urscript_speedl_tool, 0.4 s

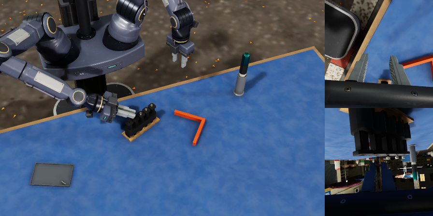R -101 1356 1090, 90 44 2, 0 -3 100, 8. L 85 1297 1320, 0 100 1, 70 0 -71, 38. Base. Camera 1469, 1 77 64, 100 -1 0

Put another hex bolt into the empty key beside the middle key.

speedl(in_tool([-0.003, 0.001, 0.016, 0.00, 0.00, 0.02]), a=5) # right
rq_move(255) # right
speedl(in_tool([0.000, 0.000, 0.000, 0.00, 0.00, 0.00]), a=5) # left
rq_move(167) # left
set_base([0.000, 0.000, 0.000])
